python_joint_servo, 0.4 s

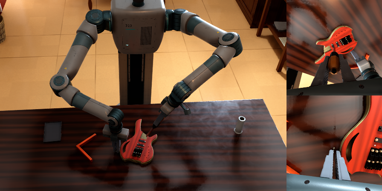R joints 67 29 -85 89 -110 84 -102, 628 -149 21, 0 0 -100, 32 95 -1, 8. L joints 106 28 -118 93 -56 57 99, 615 69 222, -13 -36 -92, 77 -62 13, 27. Torso joints 729. Base. Camera 1805 -134 1547, -72 7 -69, 8 100 3
right.servo_j([1.168, 0.509, -1.483, 1.548, -1.923, 1.458, -1.773])
right.gripper.move(0.008)
left.servo_j([1.846, 0.497, -2.060, 1.627, -0.979, 0.989, 1.733])
left.gripper.move(0.027)
torso.move(0.729)
base.move(0.000, 0.000, 0.000)

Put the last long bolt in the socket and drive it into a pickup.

right.servo_j([1.166, 0.521, -1.480, 1.559, -1.920, 1.455, -1.775])
right.gripper.move(0.009)
left.servo_j([1.847, 0.498, -2.059, 1.627, -0.977, 0.990, 1.733])
left.gripper.move(0.000)
